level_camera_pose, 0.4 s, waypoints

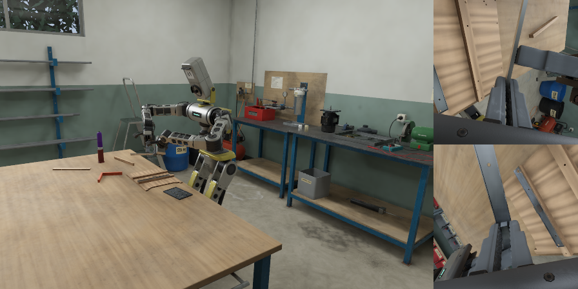R -414 531 1836, 12 70 -70, -12 71 69, 12. L -370 538 1828, -45 67 59, -13 -71 70, 4. Base. Camera 708, 1 25 97, 100 -3 0
R396633709512570430488571569012 L408634707455567559487429570004 B500500500

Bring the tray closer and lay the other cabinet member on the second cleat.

R396633709512570430488571569004 L408634707455567559488429570001
